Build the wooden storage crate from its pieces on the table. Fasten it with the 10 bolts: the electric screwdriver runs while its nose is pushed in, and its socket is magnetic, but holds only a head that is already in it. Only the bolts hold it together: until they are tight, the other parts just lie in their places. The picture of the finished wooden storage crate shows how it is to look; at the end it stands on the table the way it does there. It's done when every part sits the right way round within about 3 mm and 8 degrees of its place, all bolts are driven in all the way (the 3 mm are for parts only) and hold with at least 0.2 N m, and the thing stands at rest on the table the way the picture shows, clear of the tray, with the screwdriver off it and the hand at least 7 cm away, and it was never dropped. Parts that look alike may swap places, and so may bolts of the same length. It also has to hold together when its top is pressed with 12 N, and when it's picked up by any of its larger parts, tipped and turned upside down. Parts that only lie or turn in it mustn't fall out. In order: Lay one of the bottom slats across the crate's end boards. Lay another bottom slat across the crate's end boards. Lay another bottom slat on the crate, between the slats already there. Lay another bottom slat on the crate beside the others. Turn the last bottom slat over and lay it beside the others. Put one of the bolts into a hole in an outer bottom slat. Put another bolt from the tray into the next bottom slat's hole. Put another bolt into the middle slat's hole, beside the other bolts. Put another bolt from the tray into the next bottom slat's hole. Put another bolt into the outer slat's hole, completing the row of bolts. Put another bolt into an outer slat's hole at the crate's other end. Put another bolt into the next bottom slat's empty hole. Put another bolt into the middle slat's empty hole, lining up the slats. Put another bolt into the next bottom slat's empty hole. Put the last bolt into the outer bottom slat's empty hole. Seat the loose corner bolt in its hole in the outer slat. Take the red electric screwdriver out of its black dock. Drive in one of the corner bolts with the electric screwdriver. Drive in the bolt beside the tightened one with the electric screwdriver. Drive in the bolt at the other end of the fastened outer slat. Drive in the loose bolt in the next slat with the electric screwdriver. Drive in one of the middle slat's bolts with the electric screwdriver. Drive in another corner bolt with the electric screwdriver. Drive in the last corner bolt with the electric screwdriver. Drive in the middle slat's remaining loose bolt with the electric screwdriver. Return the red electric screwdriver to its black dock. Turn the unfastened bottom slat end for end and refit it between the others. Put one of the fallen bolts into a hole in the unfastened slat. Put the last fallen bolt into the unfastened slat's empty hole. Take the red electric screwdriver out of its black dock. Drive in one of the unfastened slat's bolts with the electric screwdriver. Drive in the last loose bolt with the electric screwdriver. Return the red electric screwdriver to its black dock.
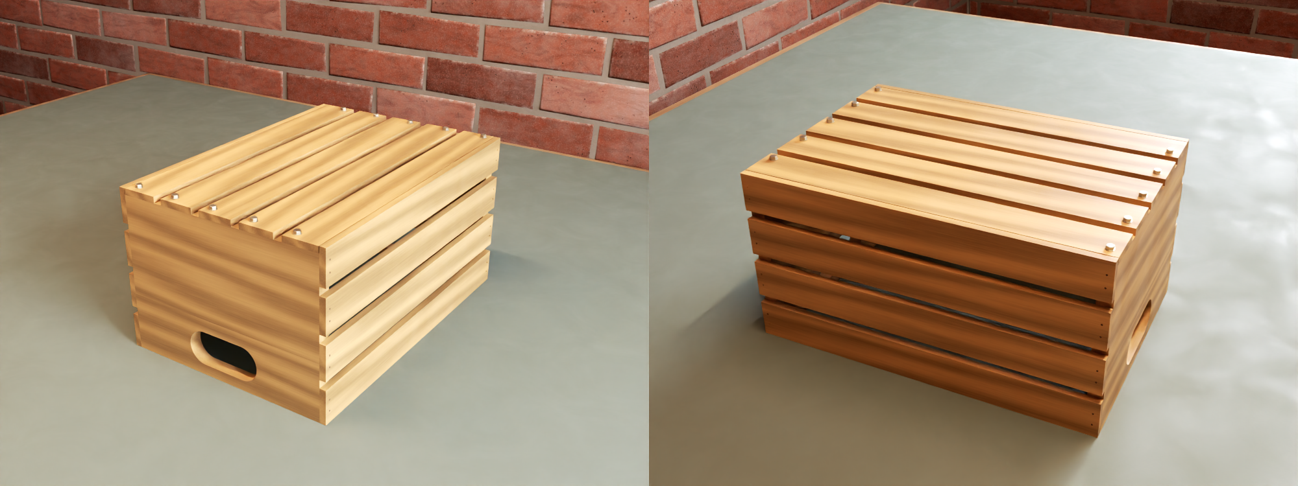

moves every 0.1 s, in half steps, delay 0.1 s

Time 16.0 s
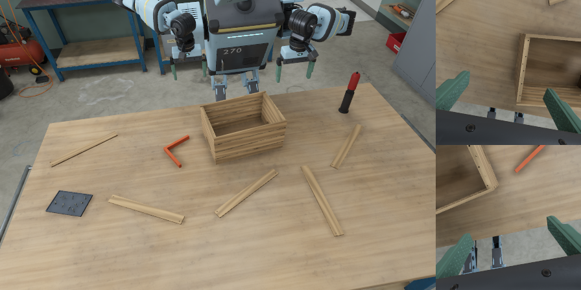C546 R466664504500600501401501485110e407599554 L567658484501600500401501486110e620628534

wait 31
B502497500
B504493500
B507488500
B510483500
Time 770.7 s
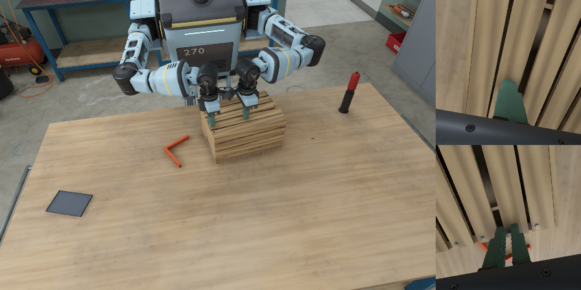C546 R487692463500600498530498405010e412647478 L521693469500600498471502596000e587644510

hold
hold
hold
hold
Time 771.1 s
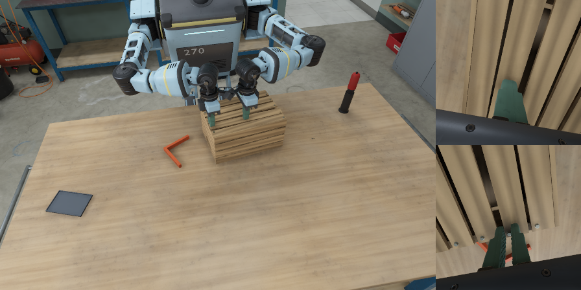C546 R487692463500600498530498405010e412647478 L521693469500600498471502596000e588644510

hold
hold
hold
hold
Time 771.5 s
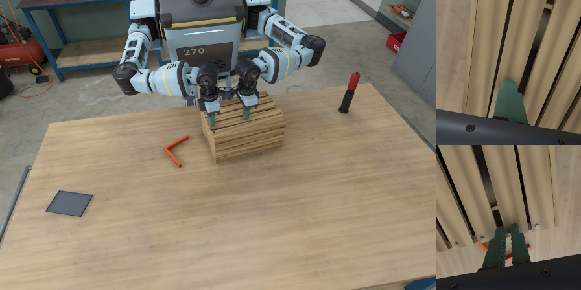C546 R487692463500600498530498405010e412647478 L521693469500600498471502596000e588644510

hold
hold
hold
hold
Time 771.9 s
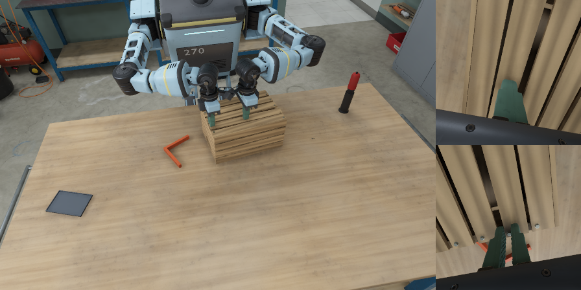C546 R487692463500600498530498405010e412647478 L521693469500600498471502596000e587644510

hold
hold
hold
hold
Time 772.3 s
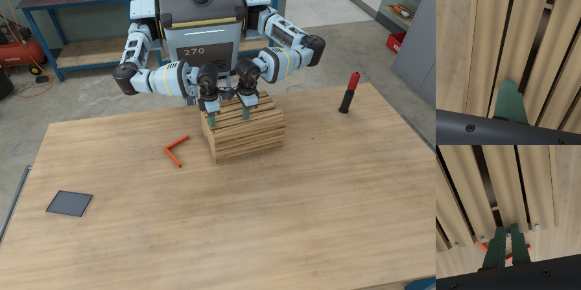C546 R487692463500600498530498405010e412647478 L521693469500600498471502596000e588644510

hold
hold
hold
hold
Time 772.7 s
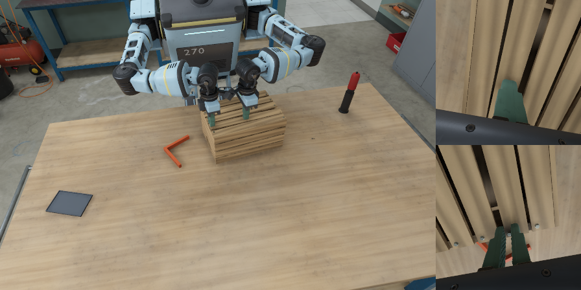C546 R487692463500600498530498405010e412647478 L521693469500600498471502596000e588644510

hold
hold
hold
R500546498
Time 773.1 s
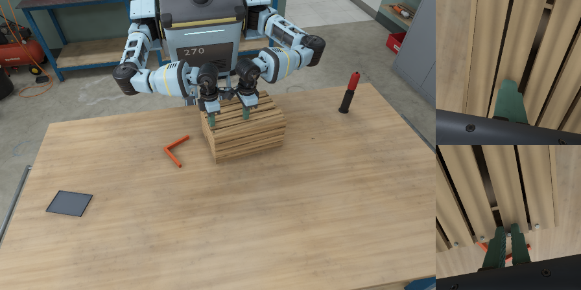C546 R487692463500600498530498405010e412647478 L521693469500600498471502596000e588644510

R500542498
R500536498
R500532498
R500526498
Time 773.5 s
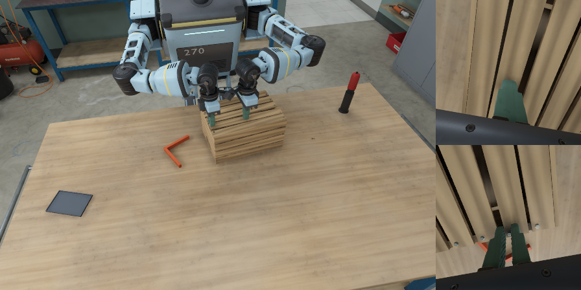C546 R487692463499600498530498405010e412647478 L521693469500600498471502596000e588644510

R500522498506500499500
R500518498
hold
hold
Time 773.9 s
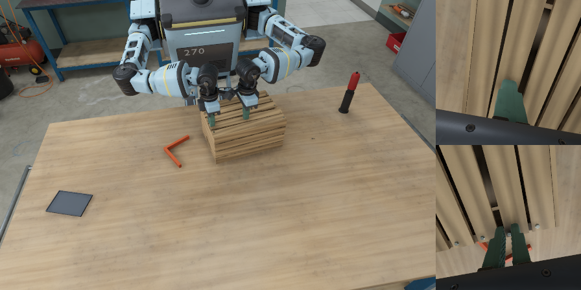C546 R487691463500600499530500405010e412647478 L521693469500600498471502596000e588644510

hold
hold
hold
hold
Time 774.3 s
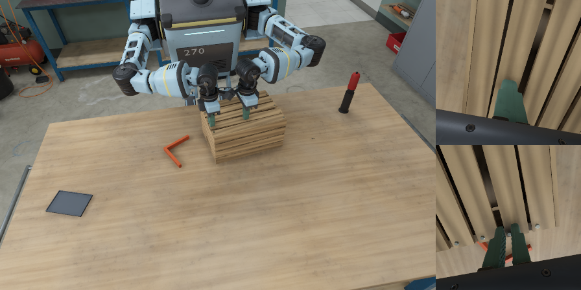C546 R487691463500600500530500405010e412647478 L521693469500600498471502596000e588644510

hold
hold
hold
hold
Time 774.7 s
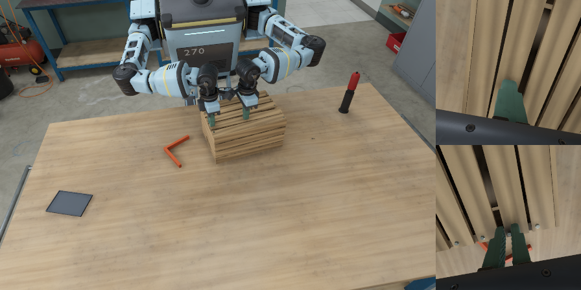C546 R487691463500600500530500405010e412647478 L521693469500600498471502596000e588644510

R500514496504510502500
R499508494506526501500
R499506494506534501500
R499506494504536500500
